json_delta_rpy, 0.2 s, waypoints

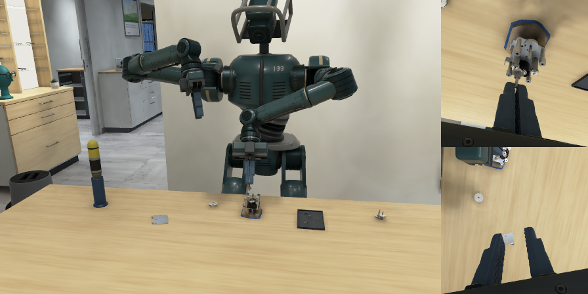R 456 -166 314, 33 20 -92, 84 38 38, 26. L 466 -10 105, 58 4 -82, -8 100 -1, 2. Base. Camera 1529 118 530, -94 -19 -28, -19 98 -3

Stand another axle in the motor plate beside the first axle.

{"right": {"position": {"x": 0.1, "y": 0.0, "z": 0.1}, "rotation": {"roll": 0.1, "pitch": 0.0, "yaw": 0.1}}, "left": {"position": {"x": 0.0, "y": 0.0, "z": -5.8}, "rotation": {"roll": 0.0, "pitch": 0.2, "yaw": -0.3}, "grip": 0.00}}
